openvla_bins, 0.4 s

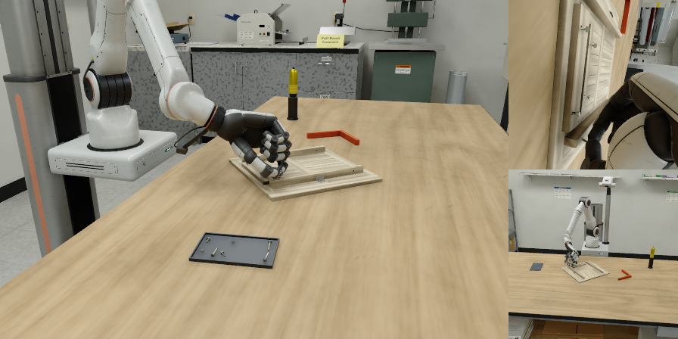R 66 12 1025, 63 73 -27, 60 -24 76, 0, tips 24 57 154, 27 74 156, 9 61 98, -14 58 88, -30 57 80. Base. Camera 1167, -1 -94 -34

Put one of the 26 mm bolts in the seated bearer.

126 127 130 118 135 110 0 128 128 128 128 128 128 128 128 129 128 128 128 128 128 128 128 128 128
